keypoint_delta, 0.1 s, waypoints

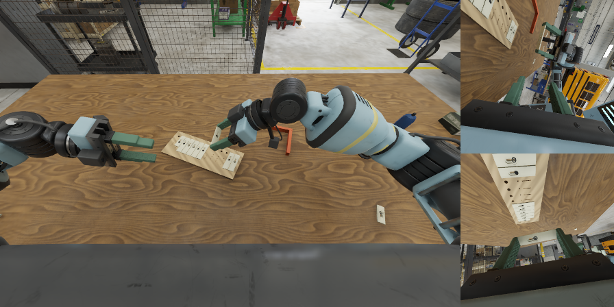R -34 334 297, -74 66 13, -19 -1 -98, 72. L -187 286 208, 96 29 3, 29 -96 1, 48. Base. Head 0 55. Camera 1250, 0 82 57, 100 0 0

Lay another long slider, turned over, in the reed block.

R435515522583556491568558504 L433488486499538503471541501 B500500500 E498500
